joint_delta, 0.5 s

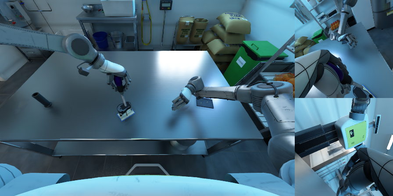R joints 58 49 -96 69 -13 95 20, 475 -147 102, -33 74 -58, -72 20 66, 4, tips 17 36 122, 19 65 124, 7 47 80, -11 43 71. L joints 101 72 -110 115 -58 33 151, 494 133 256, -8 4 -100, -32 94 7, 20, tips 16 -34 132, 26 -71 134, 7 -69 133, -12 -46 60. Torso joints 718. Base. Head 0 52. Camera 132 0 649, 61 0 -79, 0 -100 0

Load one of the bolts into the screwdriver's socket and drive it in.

R526564453500535437640499t501500501i500500500m500500500r500500500 L490546469520428474494485t491471488i497515495m500511495r500500500 T498 B500500500
